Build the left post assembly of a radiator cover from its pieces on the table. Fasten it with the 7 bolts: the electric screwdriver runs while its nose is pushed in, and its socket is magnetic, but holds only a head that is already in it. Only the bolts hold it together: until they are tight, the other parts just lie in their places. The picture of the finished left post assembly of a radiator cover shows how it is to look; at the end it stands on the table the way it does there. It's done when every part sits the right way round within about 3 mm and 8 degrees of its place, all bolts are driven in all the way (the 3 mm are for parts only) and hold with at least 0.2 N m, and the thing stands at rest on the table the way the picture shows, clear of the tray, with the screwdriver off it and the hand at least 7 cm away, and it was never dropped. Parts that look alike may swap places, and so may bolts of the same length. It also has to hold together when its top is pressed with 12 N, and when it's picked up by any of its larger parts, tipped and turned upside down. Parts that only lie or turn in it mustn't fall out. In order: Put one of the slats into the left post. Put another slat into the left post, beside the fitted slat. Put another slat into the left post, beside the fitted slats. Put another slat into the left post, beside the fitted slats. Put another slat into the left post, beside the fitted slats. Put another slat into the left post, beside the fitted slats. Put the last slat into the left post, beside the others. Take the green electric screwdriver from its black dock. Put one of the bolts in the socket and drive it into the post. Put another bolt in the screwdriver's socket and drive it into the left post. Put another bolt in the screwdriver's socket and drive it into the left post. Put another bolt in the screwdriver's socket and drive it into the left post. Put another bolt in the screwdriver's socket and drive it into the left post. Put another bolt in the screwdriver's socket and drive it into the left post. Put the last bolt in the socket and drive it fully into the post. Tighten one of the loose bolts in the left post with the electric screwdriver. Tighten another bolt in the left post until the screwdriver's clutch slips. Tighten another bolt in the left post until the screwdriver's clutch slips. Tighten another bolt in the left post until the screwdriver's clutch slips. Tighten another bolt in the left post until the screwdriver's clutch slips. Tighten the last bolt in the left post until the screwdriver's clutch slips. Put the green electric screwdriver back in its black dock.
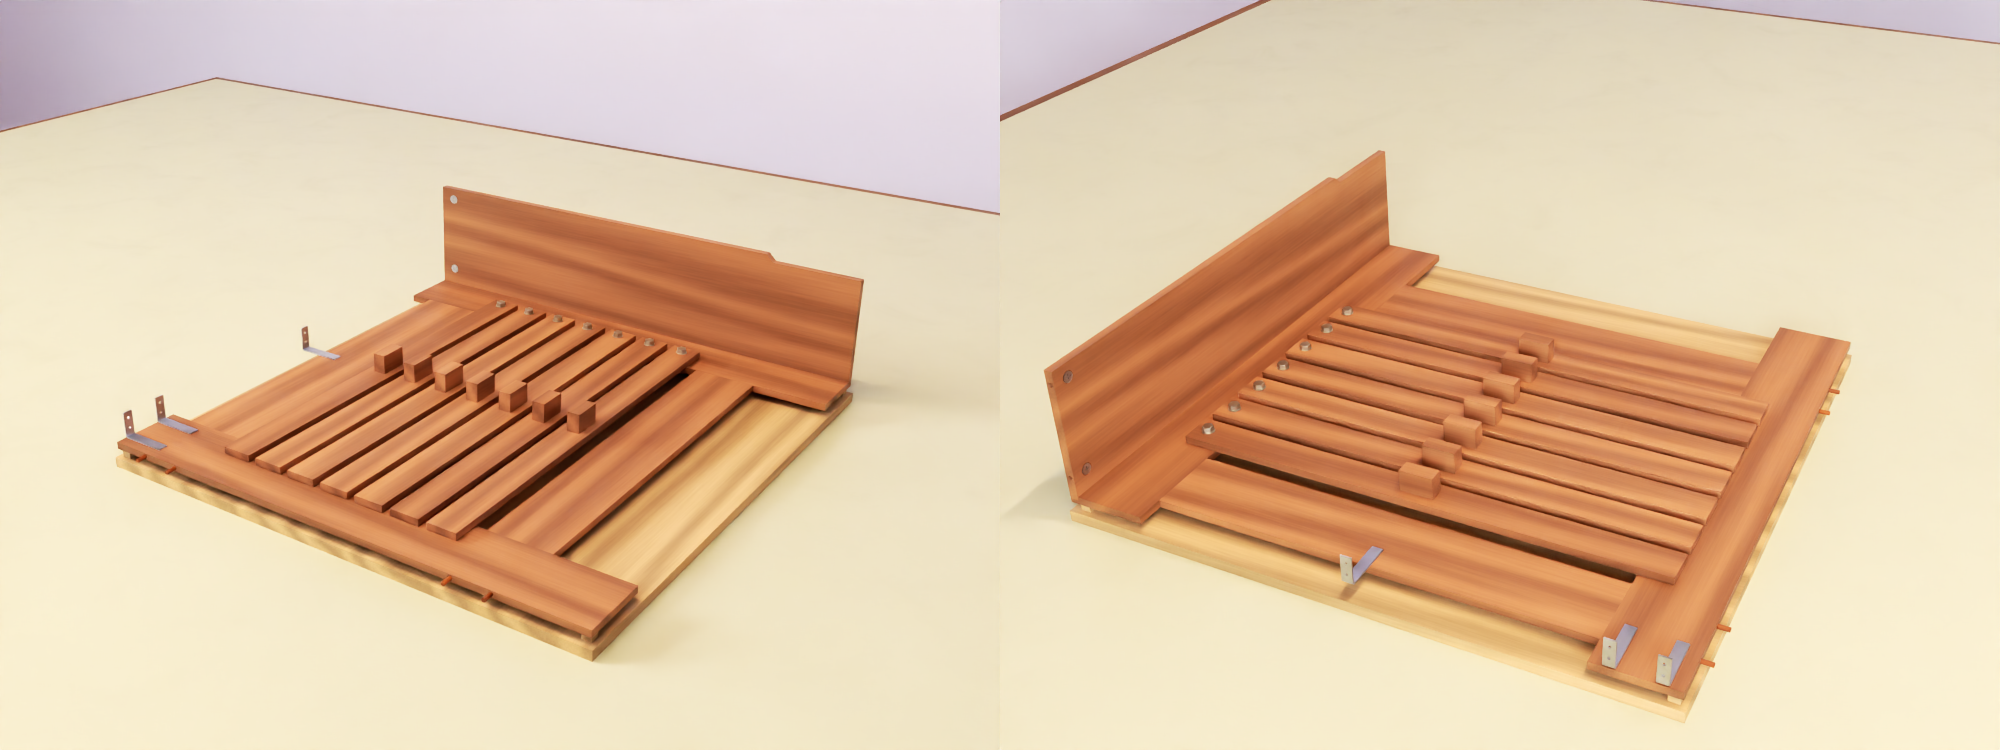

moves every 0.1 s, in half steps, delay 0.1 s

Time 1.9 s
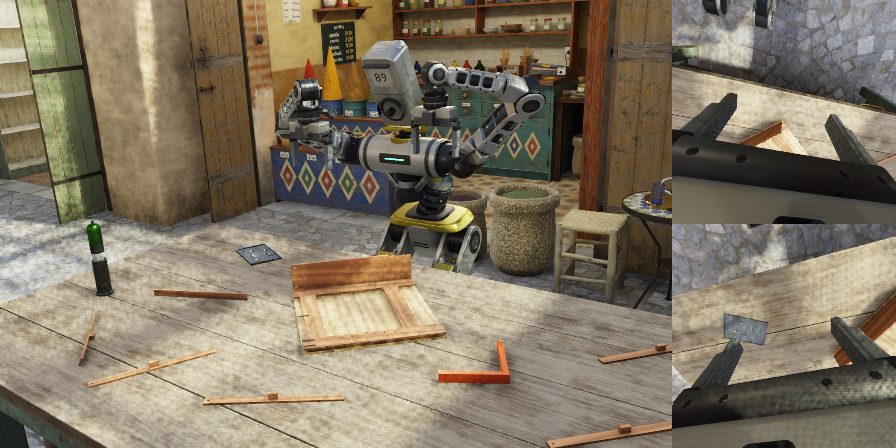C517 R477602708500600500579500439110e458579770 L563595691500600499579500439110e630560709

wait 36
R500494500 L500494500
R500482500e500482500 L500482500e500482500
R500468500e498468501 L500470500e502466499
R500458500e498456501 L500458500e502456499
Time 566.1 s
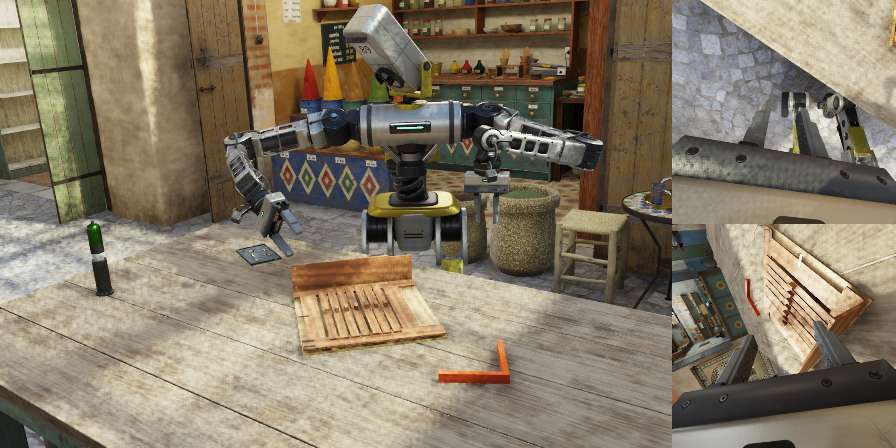C517 R464632628551554433462584538070e422590734 L591634656500600498405501532032e658595675

R390510480477528526500
R390512487482528526500
R389512496484526527500
R396510503485524526500
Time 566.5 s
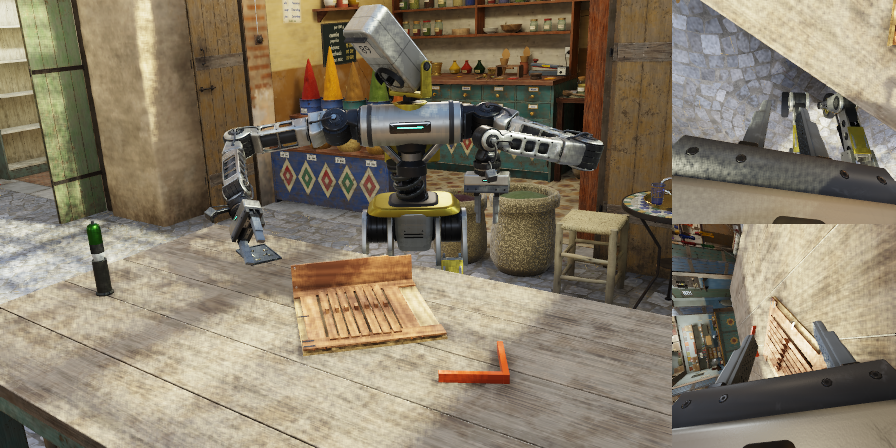C517 R440634624525549416452581534070e421587738 L591634656500600498405501532032e658595675

R421506506489518519500
R448504505494512513500
R459504506498510511500
R461502504498508511500
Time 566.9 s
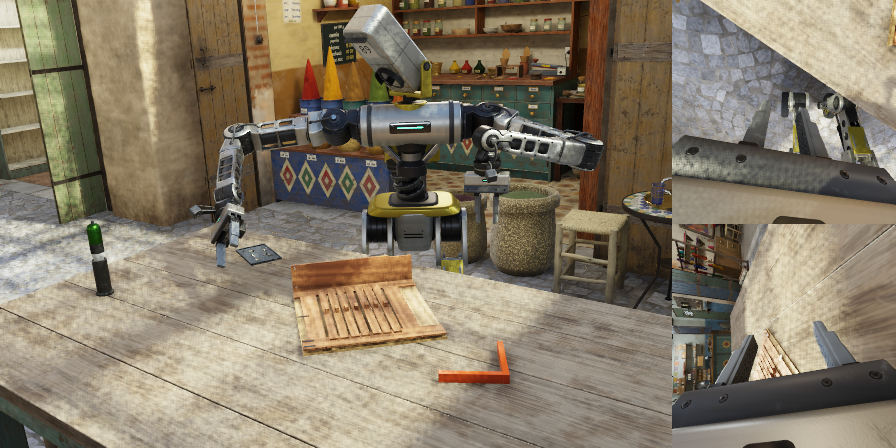C517 R424636625508545411446577534070e421585741 L591634656500600498405501532032e658595675

R459502503495508511500
R463504504496508509500
R469502506499508509500
R473500508499510509500e502504508 Le500500500
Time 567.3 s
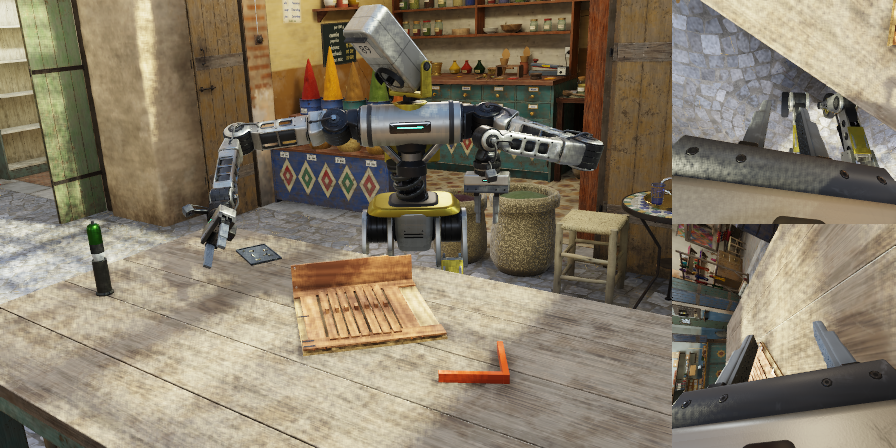C517 R415636626499543410442573535070e421583742 L591633656500600498405501532032e658594675

R475502507499510509500e501514513
R477504509499510509500 Le498506499
R470486508496512512500e501502513
R468496512495512514500e503512514 Le501494503
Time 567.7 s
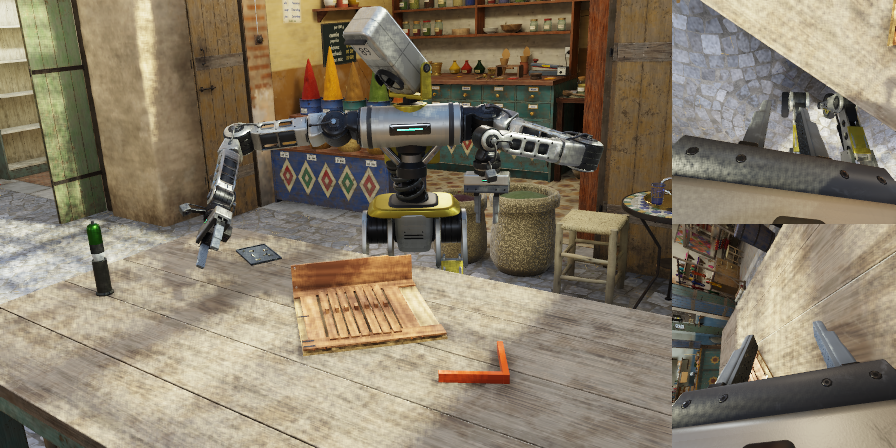C517 R411635627494543410440570537070e421585743 L591633656500600498405501532032e658596675

R472504510496510512500e503522514
R466494511496508512500e506522516 Le499494504
R448500520498514518500e509536526 Le500492507
R422498532498520528500e514558536 Le500490510
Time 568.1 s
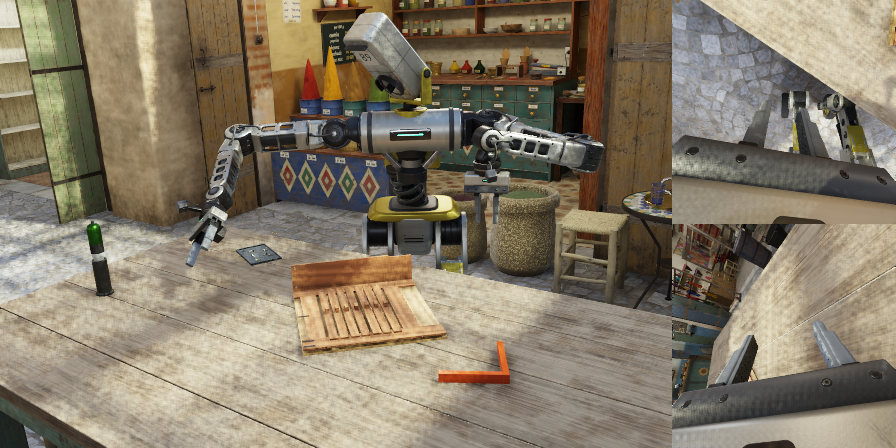C517 R403636629483541411436564542070e421586745 L591633656500600498405501532032e658596674

R415502546497522532500e524590550 Le499494509
R412500561496526538500e536624564 Le499496509
R375496586502536547500e552644572 Le499496509
R343490605507544553500e568646556 Le499496509
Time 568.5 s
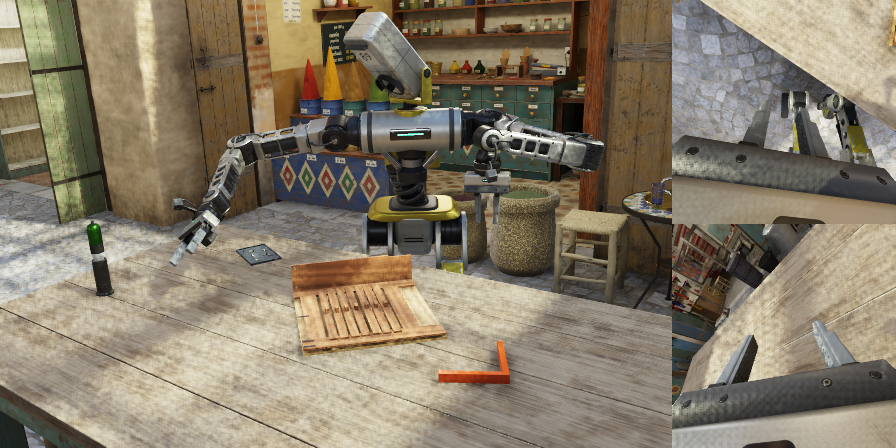C517 R392637632466537413430552550070e422594747 L591634656500600498405500532032e659596674

R360496593511538547500e578634517 Le499496509
R398496561513528538500e585620469 Le499494509
R412496551512526532500e594610434 Le499496509
R418498553513526531500e599588405 Le499496509
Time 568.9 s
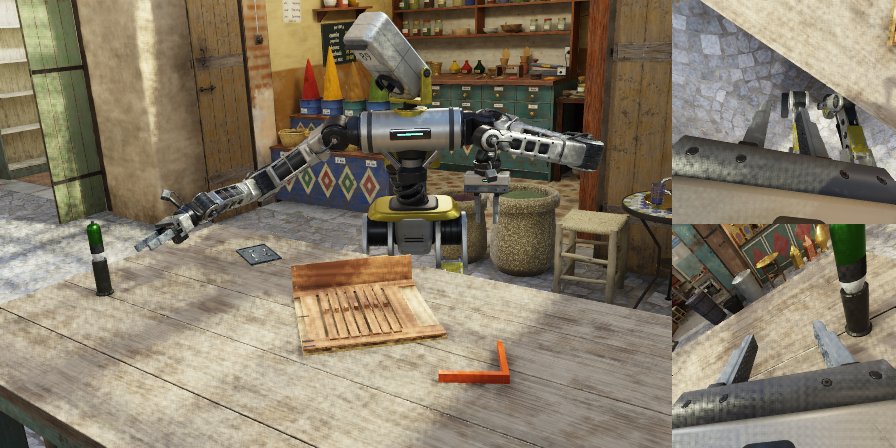C517 R363636651434527430434523571070e434624753 L591634656500600498405501532032e659596674

R429498546512522528500e587554395 Le499496509
R443496536511518522500e566516404 Le499494509
R457494527508514517500e544490426 Le499494509
R469492517504510512500e527476450 Le499494509
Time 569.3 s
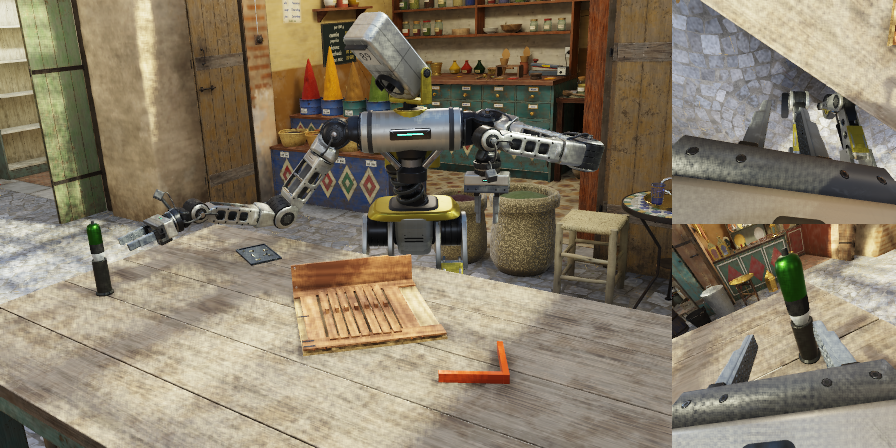C517 R348636662420520443443504582070e449642735 L591634656500600498405501532032e659596674

R482494509502506508500e516470473 Le499494509
R492494504e512468486 Le499494509
Re512468494 Le499494509
R501498498e509468497 Le499494509
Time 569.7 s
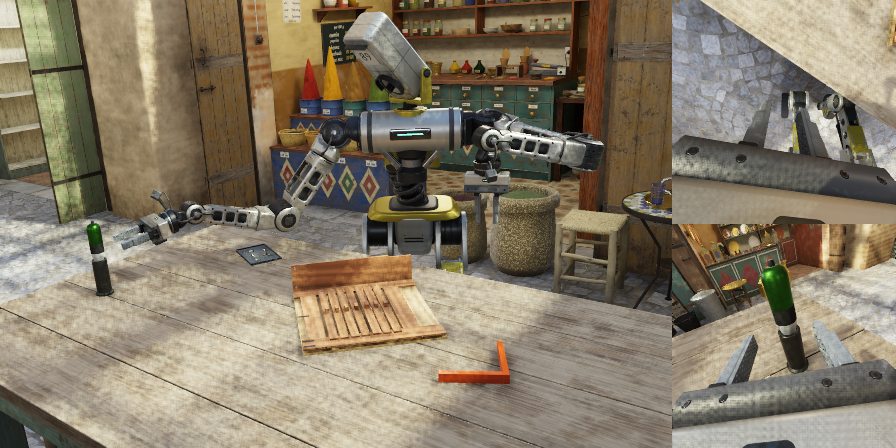C517 R345635664417517446445500584070e451642729 L591634656500600498405501532032e659596674

R501500498500500500500e509468497 Le499494509
Re511468498
Le498498506
hold
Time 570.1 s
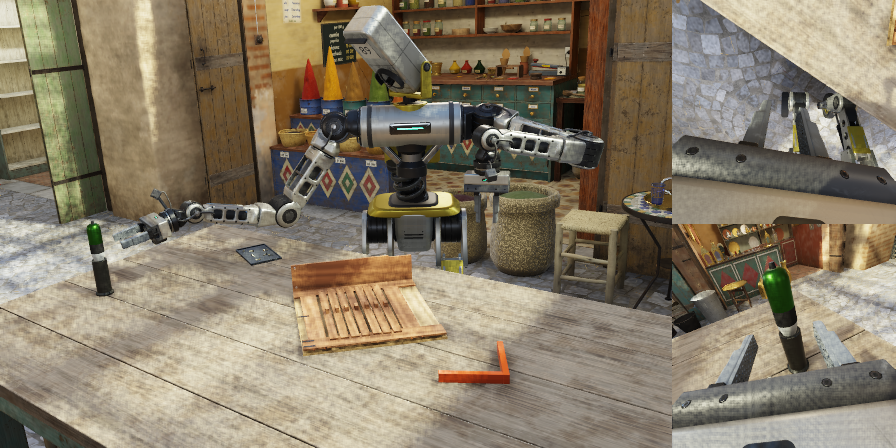C517 R345635663417517446446500584070e452639728 L591633656500600498405501532032e659594675

hold
hold
hold
hold
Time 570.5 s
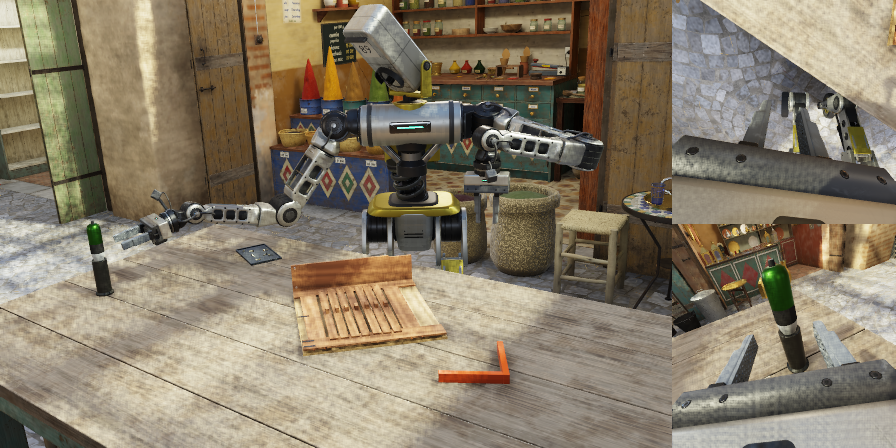C517 R345635663417517446446500584070e452638728 L591634656500600498405501532032e658595675

hold
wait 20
R486504493
R465510483e475478476
R455510477
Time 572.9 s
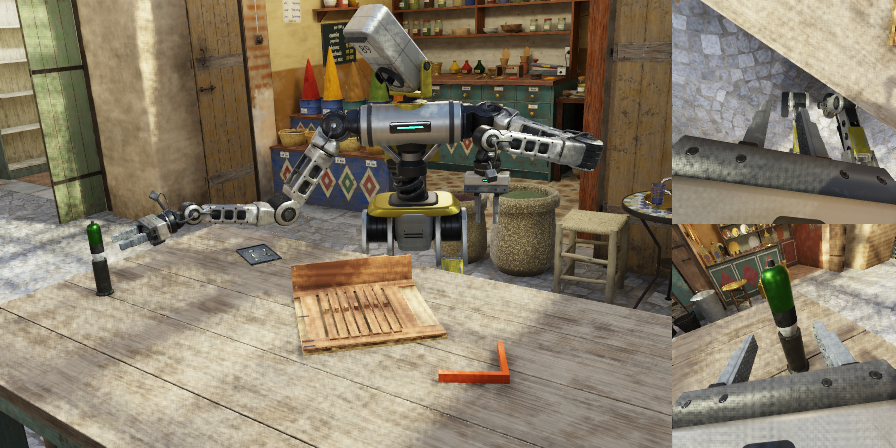C517 R341636662417517446446501584070e449636726 L591634656500600498405501532032e658595675

R459508474
R461504476
R464504475
R470506477
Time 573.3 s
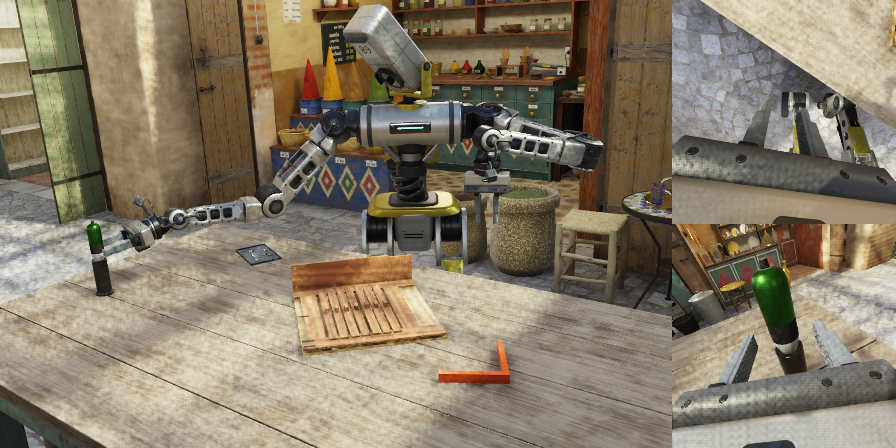C517 R333638657417517446446501584070e443629722 L591633656500600498405501532032e658595675

R476506486
R485504497
hold
R500502500
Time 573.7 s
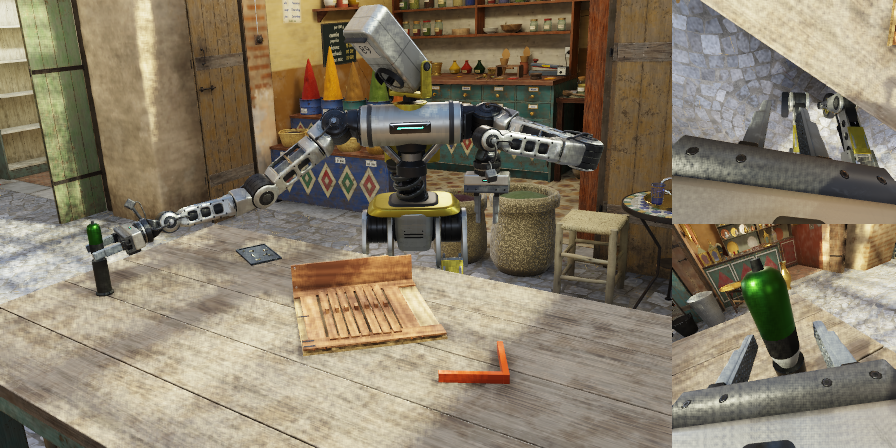C517 R329639654417517446446500584070e436620719 L591634656500600498405501532032e658595675

R500500500500500500460
R500500500500500500460
R500500500500500500460
R499502502500500500464
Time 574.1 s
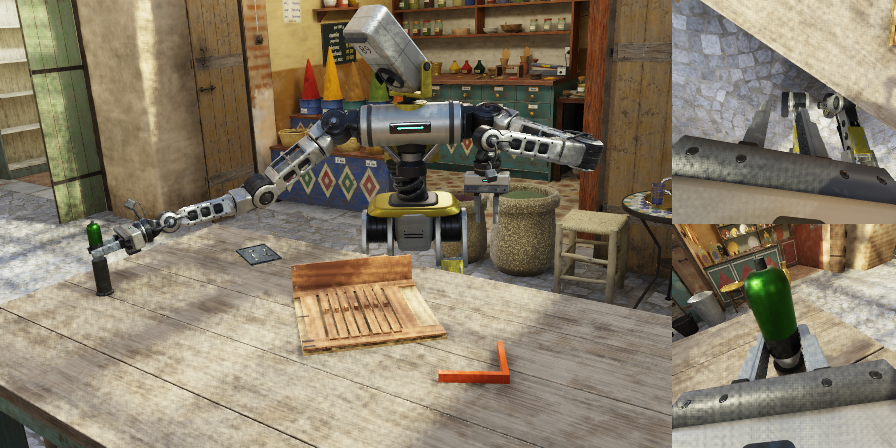C517 R329638654417517446446500584036e436620719 L591634656500600498405501532032e658595675

hold
hold
hold
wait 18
R500494500
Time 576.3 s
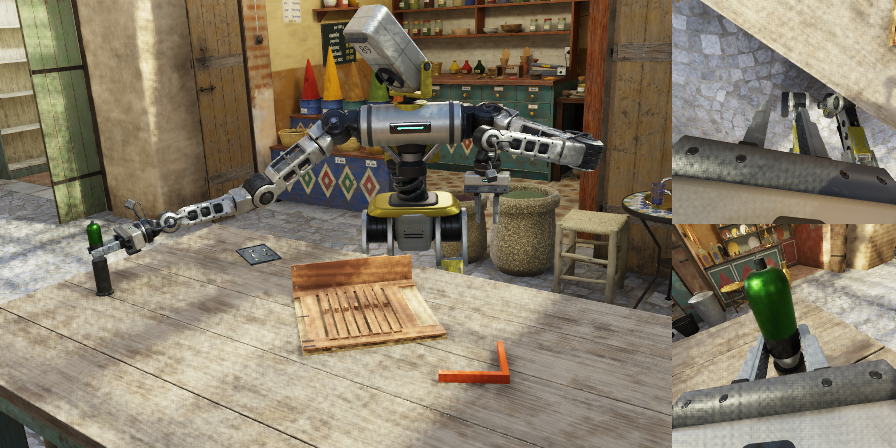C517 R329638654418517446445501584036e436620720 L591634656500600498405501532032e658595675

R501472498
R501448498
R497432501
R497434501
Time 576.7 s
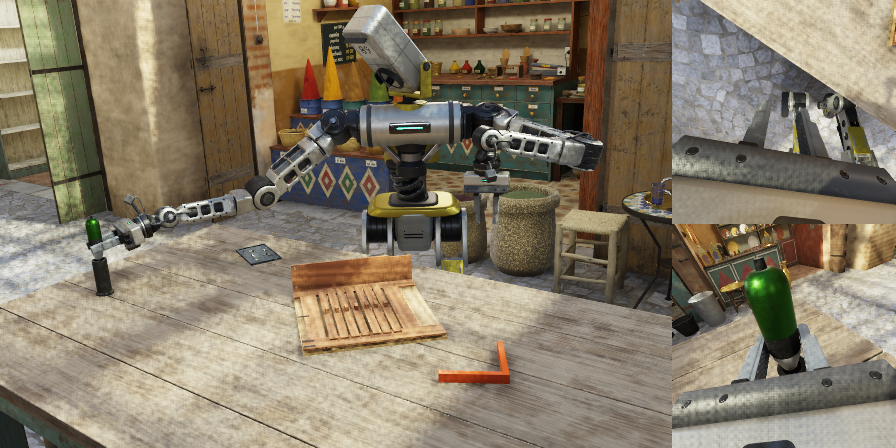C517 R329633654418518446445500584036e438621718 L591634656500600499405501532032e658595675

R500434500
R502434501
R500434500
R508442491499498502500
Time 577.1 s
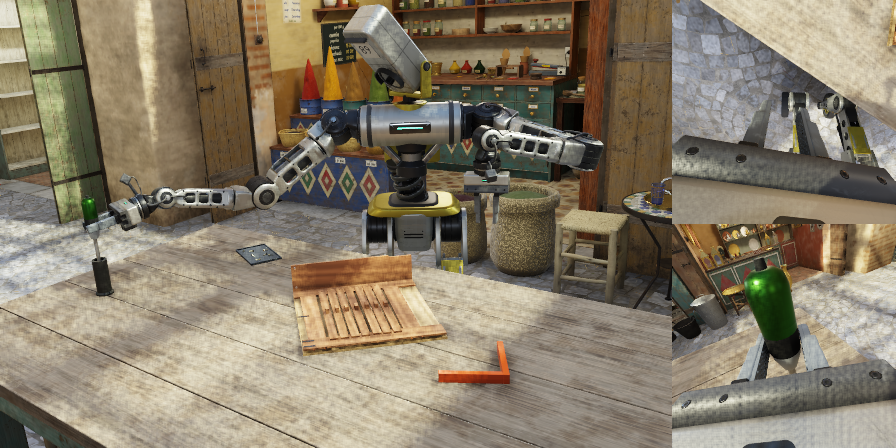C517 R329619654418518446445501584036e438620717 L591634656500600498405501532032e658595675

R531462466499490502500
R554482440500482500500
R567494427500478500500
R575496423499476502500
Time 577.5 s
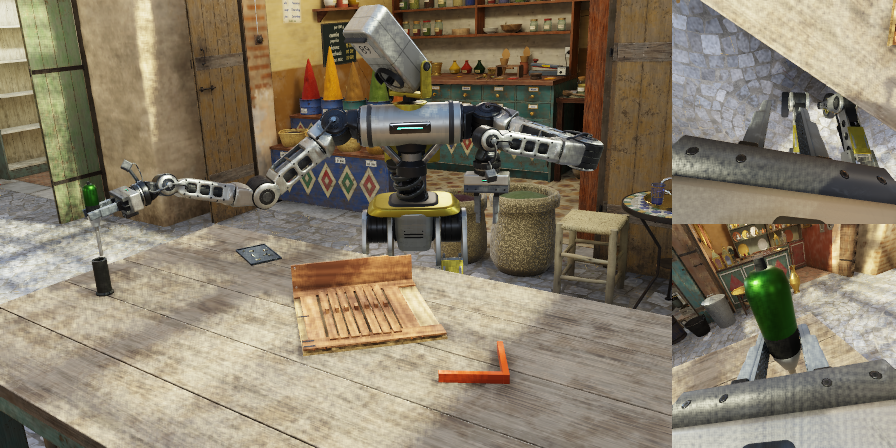C517 R335611647421517441440500580036e438620715 L591634656500600498405501532032e658595675

R575500423500474500500
R574498425500474500500
R573496422500476500500
R573496422500476500500
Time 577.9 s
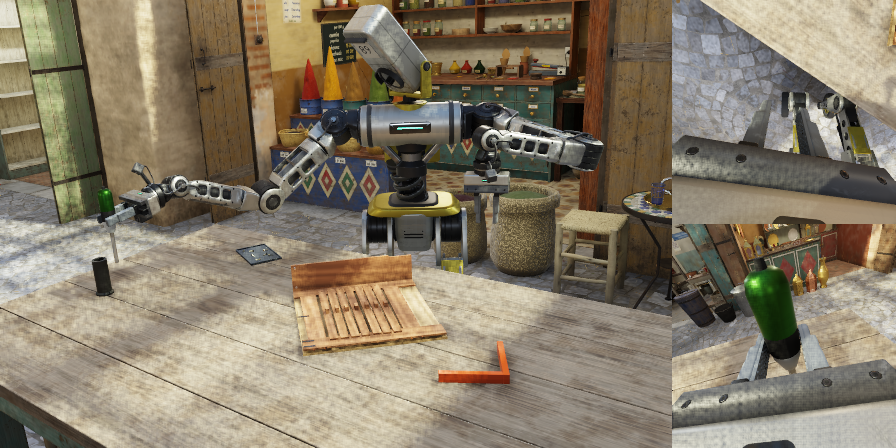C517 R351611630434517427426500567036e442623713 L591634656500600498405501532032e658595675

R573500426499474502500
R575502430499474502500e512500482
R580504429500474500500
R588502429500474500500
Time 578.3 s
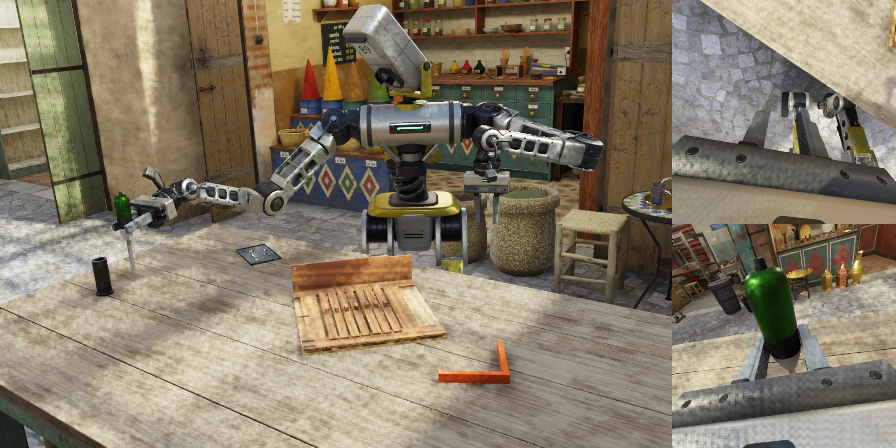C517 R367611613449517416415500552036e444623709 L591633656500600498405501532032e658595675

R592502440500472500500
R601498453500470500500
R610500464500468500500
R614502476498464499500e513520509
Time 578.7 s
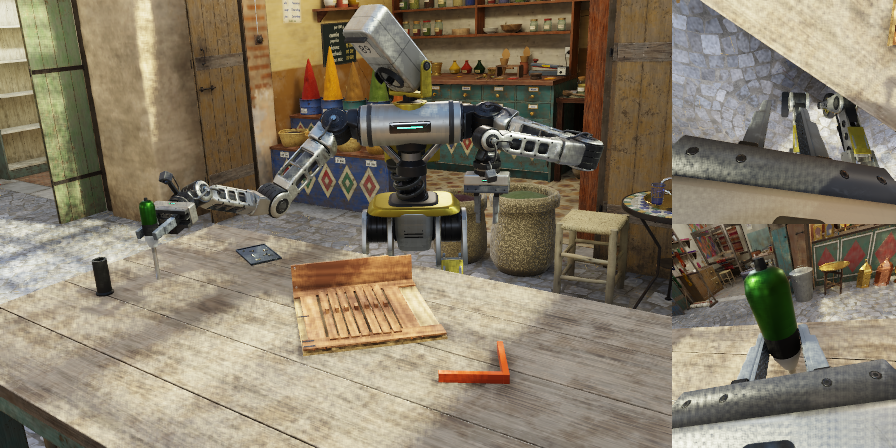C517 R391611599470517406405500530036e448625706 L591634656500600499405501532032e658595675

R615504492500458500500
R613504505500454500500
R608500519500456500500
R604496528500458500500e503518524
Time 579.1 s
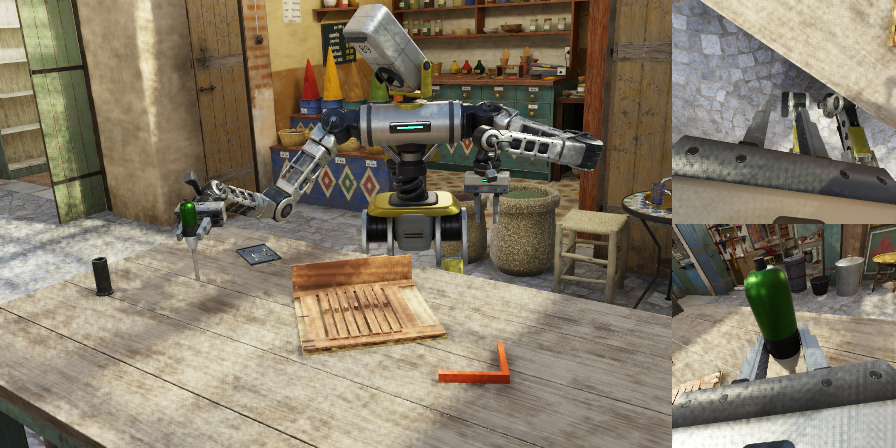C517 R413613597497518402400500503036e448628710 L591634656500600499405501532032e658595675

R601494533500458500500
R599494539498460499500
R601498548498460499500
R602502553500460500500
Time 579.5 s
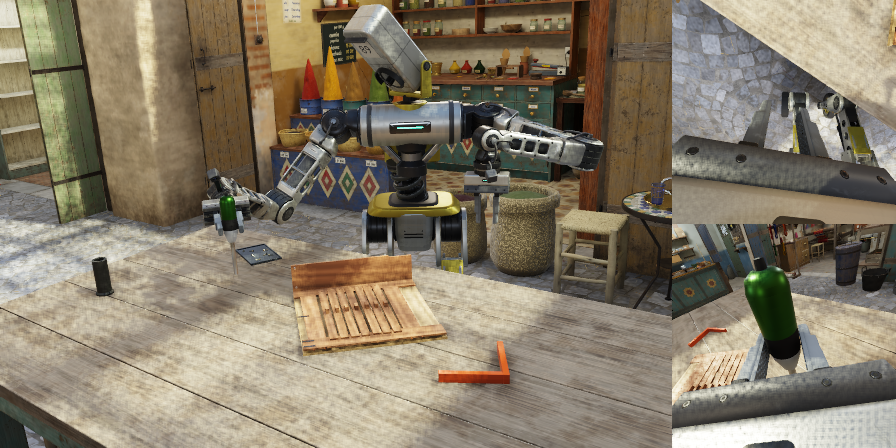C517 R436612604527517405404500473036e449632716 L591634656500600499405501532032e658595675

R603500551500460500500e510516521
R602498549500462500500
R602498546500462500500
R601498548500460500500
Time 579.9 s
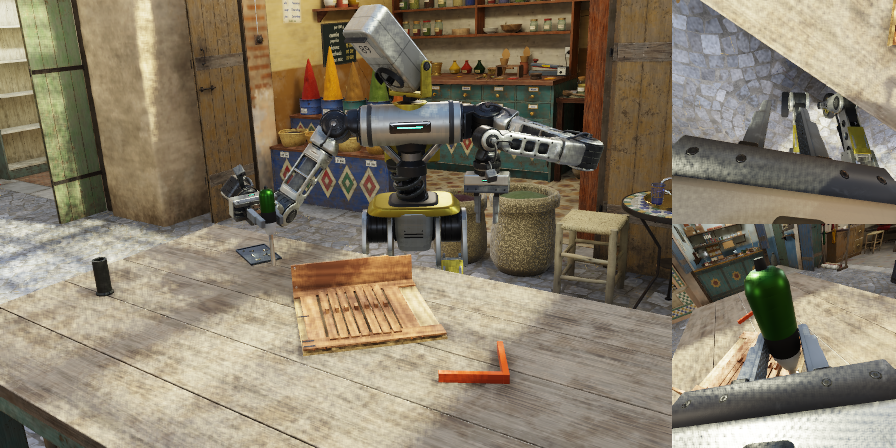C517 R459612615553517417416500446036e451635721 L591634656500600499405501532032e658595675

R601498550500460500500e513512502
R602500553501462498500
R602500553501462498500
R599500554500460500500
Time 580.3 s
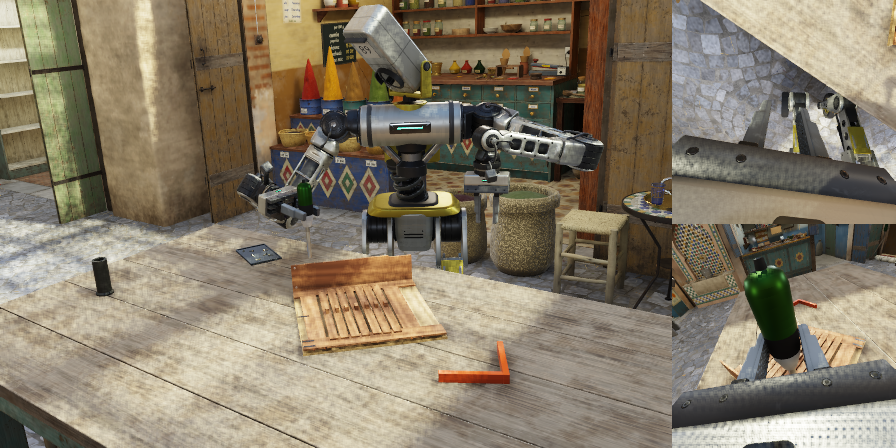C517 R482612625575517436435500424036e453638722 L591634656500600499405501532032e658595675

R598500555500460500500
R595500556500462500500
R591500551500464500500e523510484
R584500543500466500500
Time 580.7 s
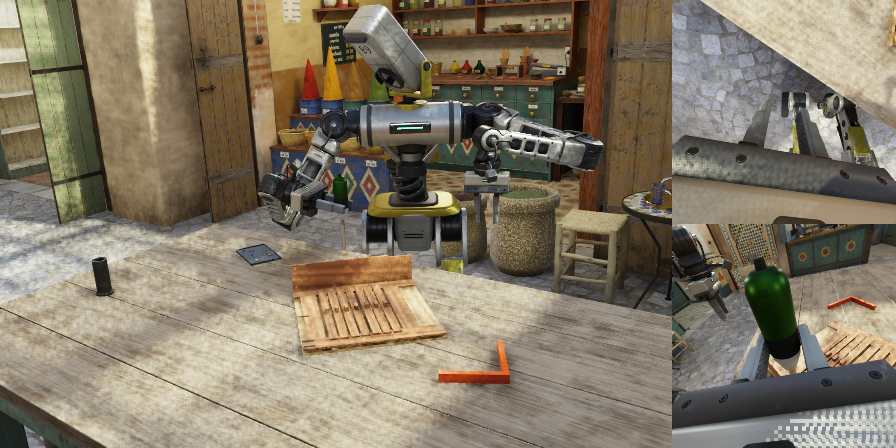C517 R503612637590517461460500408036e456639721 L591634656500600498405501532032e658595675

R575500535500470500500
R561500528500476500500
R544498521500482500500
R527498514500488500500
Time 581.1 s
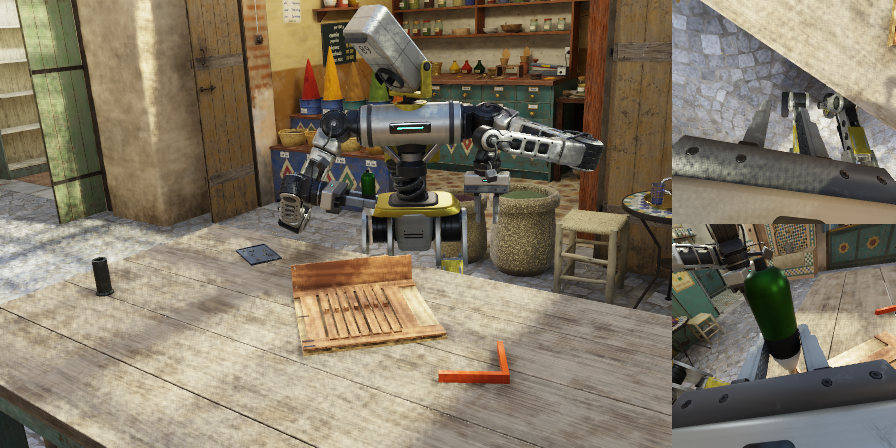C517 R520612645597517482482500402036e461641716 L591634656500600498405501532032e658595675

R513498506
hold
hold
R500498500501500498500
hold
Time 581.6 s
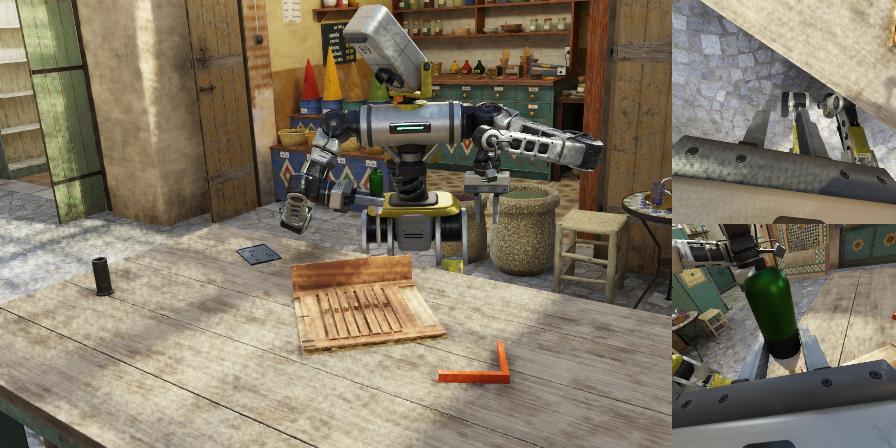C517 R524612647598517487487500401036e462641715 L591634656500600498405501532032e658595675

hold
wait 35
E502500
E517502
E545505
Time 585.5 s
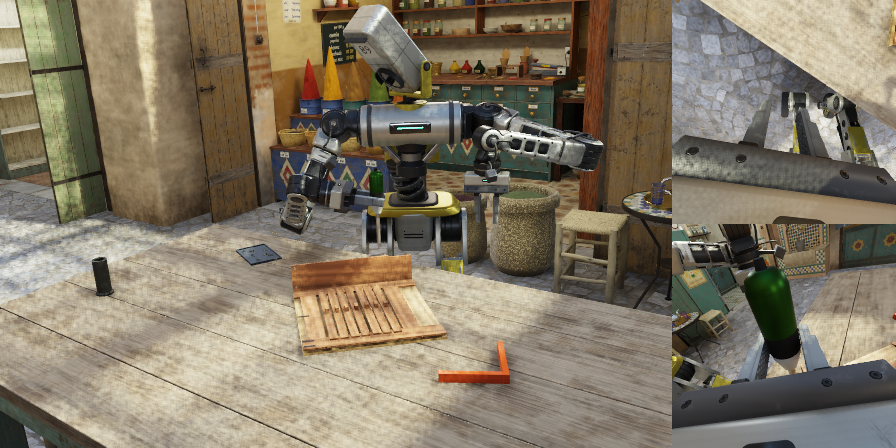C517 R524612647598517488487500401036e462641715 L591634656500600498405501532032e658595675

E579509
E608513
E626515
E630515
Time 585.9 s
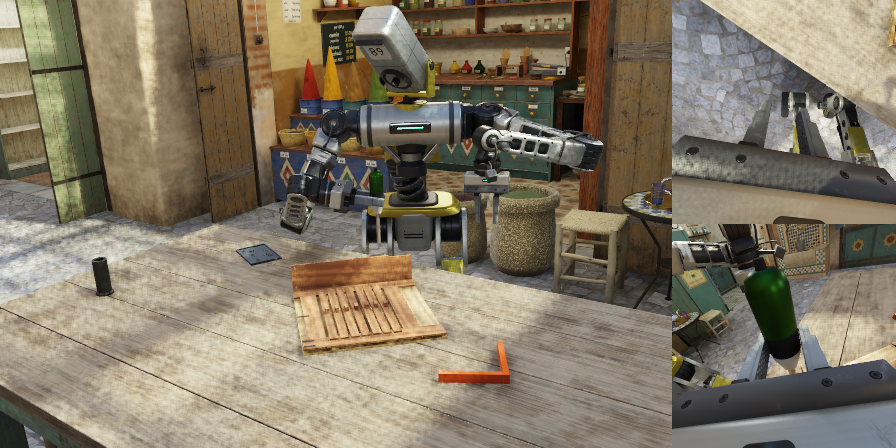C517 R524612647598517488487500401036e462641715 L591634656500600498405501532032e658595675

E618514
E593511
E558507
hold
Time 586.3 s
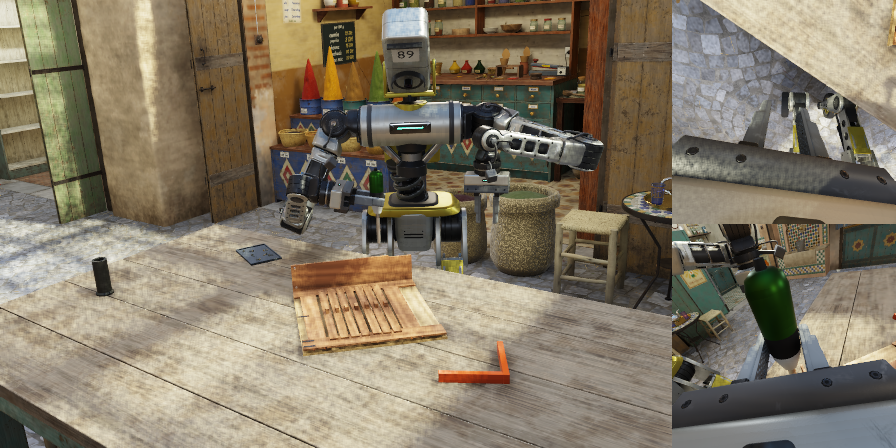C517 R524612647598517488487500401036e462641715 L591634656500600498405501532032e658595675

hold
hold
hold
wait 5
R496500500 L498500500 B500500493
